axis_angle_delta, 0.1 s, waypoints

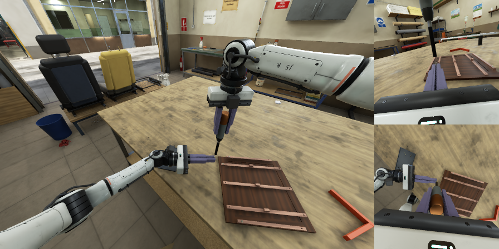R 533 -40 1022, 0 1 -100, 24 -97 0, 30. L 530 -29 841, 24 -97 -8, -97 -24 0, 2. Base. Camera 155 17 1337, 77 15 -62, 20 -98 0

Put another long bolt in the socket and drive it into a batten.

right position: -0.1 0.1 -0.2; rotation: -0.78 0.27 0.56 0.3; gripper: 0.0
left position: 0.0 0.1 0.0; gripper: 0.0
base: 0.0 0.0 0.0
